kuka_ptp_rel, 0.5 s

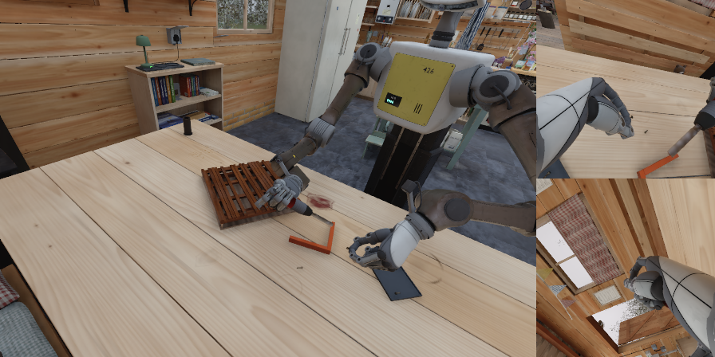R joints 43 -2 -15 55 160 -21 5, 792 134 274, 26 57 78, 89 18 -42, 0, tips 25 83 120, 25 84 100, 6 43 75, -12 36 69. L joints 23 57 -38 110 27 -46 108, 682 290 135, 31 -65 -69, -83 -54 13, 0, tips 19 -45 122, 20 -57 123, 7 -48 69, -11 -46 61. Torso joints 730. Base. Camera 1104 475 605, -50 -65 -57, -83 55 9

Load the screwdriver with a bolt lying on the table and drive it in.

R: PTP_REL {A1 0.02, A2 -0.01, A3 0.02, A4 -0.06, A5 -0.01, A6 -0.03, A7 0.00}
R: GRIP(0.5)
L: PTP_REL {A1 -2.40, A2 -3.63, A3 -0.11, A4 3.94, A5 -6.34, A6 -4.01, A7 2.70}
